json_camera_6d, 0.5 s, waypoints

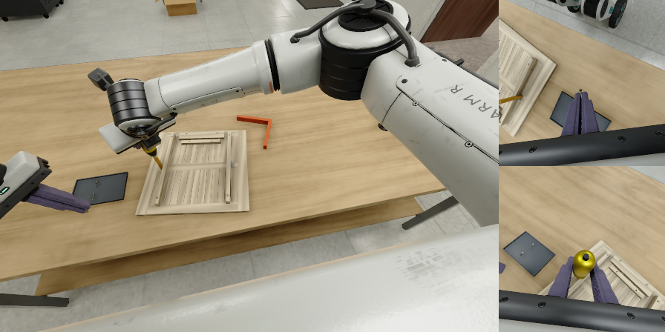R -273 -68 535, -41 7 91, 74 -55 38, 32. L -420 101 516, 29 45 84, -65 74 -17, 2. Base. Head -12 55. Camera 542, 0 -58 -82
{"right": {"position": [-0.273, -0.068, 0.535], "rotation": [-0.525, -0.833, -0.173, 0.744, -0.549, 0.381], "gripper": 0.032}, "left": {"position": [-0.420, 0.101, 0.516], "rotation": [0.698, 0.505, -0.509, -0.655, 0.737, -0.167], "gripper": 0.002}, "base": [0.000, 0.000, 0.000], "head": [-0.210, 0.959]}

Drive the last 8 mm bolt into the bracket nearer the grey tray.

{"right": {"position": [-0.273, -0.065, 0.539], "rotation": [-0.525, -0.834, -0.167, 0.744, -0.546, 0.385], "gripper": 0.000}, "left": {"position": [-0.396, 0.109, 0.507], "rotation": [0.836, 0.038, -0.547, -0.203, 0.949, -0.243], "gripper": 0.000}, "base": [0.000, 0.000, 0.000], "head": [-0.209, 0.959]}
